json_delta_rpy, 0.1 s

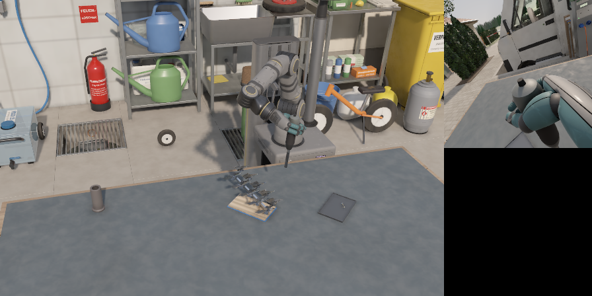R 476 -151 1091, 11 91 -41, 98 -18 -13, 0, tips 13 31 103, 18 45 104, 4 42 104. Base. Camera 1722 -810 1843, -82 25 -52, 28 96 1

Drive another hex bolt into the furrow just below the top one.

{"arm": {"position": {"x": 1.2, "y": 16.3, "z": -7.6}, "rotation": {"roll": 0.3, "pitch": 0.0, "yaw": 2.6}}}
